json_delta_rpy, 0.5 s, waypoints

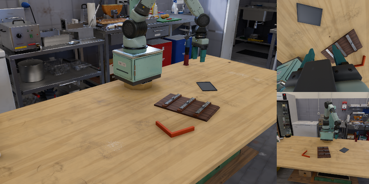R 336 179 224, 1 0 -100, 96 -27 1, 62. Camera 1220 -1065 647, -69 60 -40, 66 75 0

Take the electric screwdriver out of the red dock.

{"arm": {"position": {"x": -123.6, "y": 141.0, "z": 25.0}, "rotation": {"roll": 0.3, "pitch": 0.1, "yaw": -27.1}}}
